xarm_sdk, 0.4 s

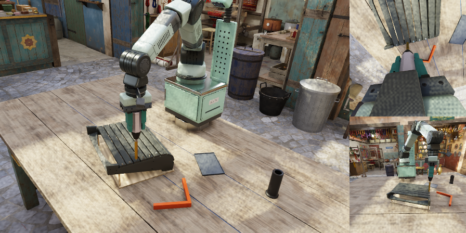R 521 191 250, 0 -2 -100, -95 30 0, 35. Camera 998 838 713, -63 -62 -47, -71 70 5
arm.set_servo_cartesian([521.0, 190.8, 249.6, -179.8, -1.2, -107.3])
arm.set_gripper_position(317)

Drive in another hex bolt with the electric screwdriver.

arm.set_servo_cartesian([522.2, 193.5, 249.6, -179.8, -1.8, -111.1])
arm.set_gripper_position(0)
